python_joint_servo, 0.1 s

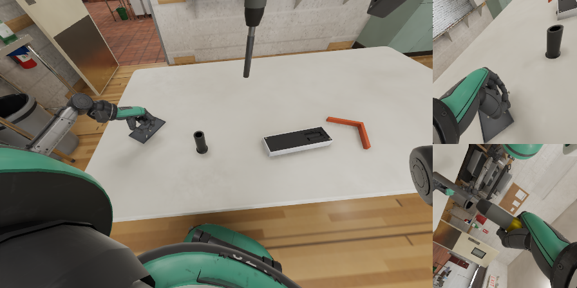R joints 77 13 -31 104 97 -65 -101, 446 120 511, 57 82 -12, -82 56 -4, 0, tips 36 65 101, 20 36 71, 5 35 69, -9 32 64, -22 31 60. L joints -19 53 33 103 89 -67 -31, 411 441 60, -2 -22 -98, -93 37 -7, 0, tips 17 -39 107, 19 -52 108, 6 -44 71, -10 -40 63, -22 -40 57. Torso joints 218. Base. Head 20 46. Camera 141 28 497, 53 24 -81, 34 -94 -5
right.servo_j([1.346, 0.222, -0.540, 1.821, 1.693, -1.126, -1.770])
right.gripper.move(0.000)
right.move_thumb(0.036, 0.065, 0.101)
right.move_index(0.020, 0.036, 0.071)
right.move_middle(0.005, 0.035, 0.069)
right.move_ring(-0.009, 0.032, 0.064)
right.move_little(-0.022, 0.031, 0.060)
left.servo_j([-0.323, 0.927, 0.573, 1.795, 1.556, -1.164, -0.536])
left.gripper.move(0.000)
left.move_thumb(0.017, -0.039, 0.107)
left.move_index(0.019, -0.052, 0.108)
left.move_middle(0.006, -0.044, 0.071)
left.move_ring(-0.010, -0.040, 0.063)
left.move_little(-0.022, -0.040, 0.057)
torso.move(0.218)
base.move(0.000, 0.000, 0.000)
head.move(0.347, 0.803)

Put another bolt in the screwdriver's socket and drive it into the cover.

right.servo_j([1.350, 0.222, -0.541, 1.819, 1.694, -1.130, -1.764])
right.move_thumb(0.033, 0.070, 0.099)
right.move_index(0.021, 0.044, 0.057)
right.move_middle(0.005, 0.045, 0.057)
right.move_ring(-0.011, 0.043, 0.052)
right.move_little(-0.023, 0.038, 0.047)
left.servo_j([-0.336, 0.885, 0.601, 1.858, 1.643, -1.228, -0.422])
left.move_thumb(0.017, -0.040, 0.106)
left.move_index(0.019, -0.050, 0.107)
left.move_middle(0.006, -0.043, 0.071)
left.move_little(-0.021, -0.040, 0.057)
